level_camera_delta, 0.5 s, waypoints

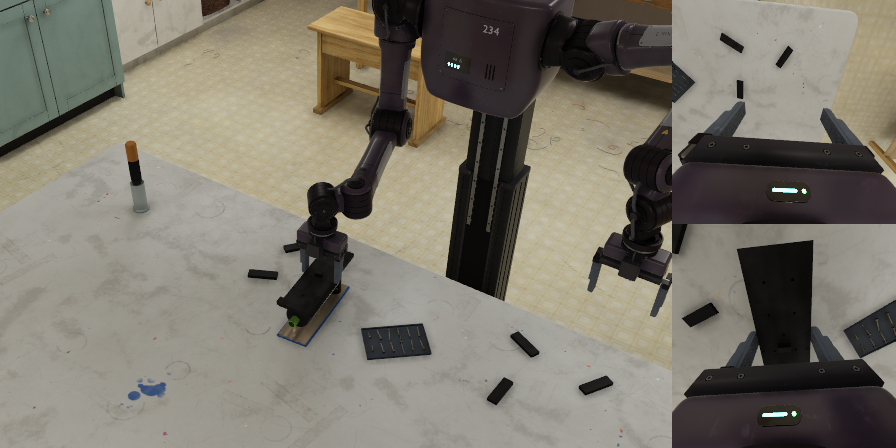R -20 1236 1423, -1 100 0, 90 1 -45, 74. L 558 1019 1110, 0 100 0, 83 0 -55, 110. Base. Camera 1332, 1 61 79, 100 -1 0

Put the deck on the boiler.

R500501498500500500490 L500500500 B500500500
